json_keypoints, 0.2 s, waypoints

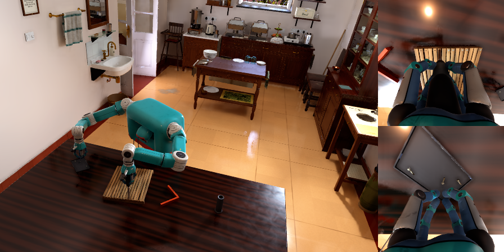R 501 -232 809, 0 1 -100, -29 -96 -1, 12, tips 0 -12 123, 13 0 123, 0 13 123, -13 0 123. L 488 316 924, 4 -1 -100, 99 -11 4, 22, tips 0 20 123, 19 0 122, 0 -16 122, -15 0 122. Base. Camera 1261 1415 2069, -66 -57 -49, -69 72 8
{"right": {"points": [501.5, -233.6, 928.5, 506.1, -217.2, 808.6, 496.7, -247.6, 808.4], "thumb": [0.0, -12.4, 123.2], "index": [12.9, 0.0, 123.2], "middle": [0.0, 12.8, 123.1], "ring": [-12.7, 0.0, 123.2]}, "left": {"points": [484.2, 316.9, 1044.2, 509.3, 313.2, 925.1, 467.7, 317.9, 923.6], "thumb": [0.0, 19.7, 122.6], "index": [19.1, 0.0, 121.9], "middle": [0.0, -15.6, 121.5], "ring": [-14.7, 0.0, 121.8]}, "base": [0.0, 0.0, 0.000]}

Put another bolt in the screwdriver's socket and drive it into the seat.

{"right": {"points": [501.8, -233.6, 928.7, 506.6, -217.9, 808.8, 497.6, -247.5, 808.6], "thumb": [0.0, -12.5, 123.2], "index": [12.6, 0.0, 122.9], "middle": [0.0, 12.3, 123.0], "ring": [-12.1, 0.0, 123.1]}, "left": {"points": [483.9, 317.7, 1037.8, 501.8, 313.9, 918.4, 474.6, 317.1, 917.4], "thumb": [-1.0, -2.2, 109.7], "index": [-14.9, -2.0, 95.9], "middle": [-5.0, 12.5, 102.4], "ring": [13.3, -3.0, 101.8]}, "base": [-0.1, 0.0, 0.000]}
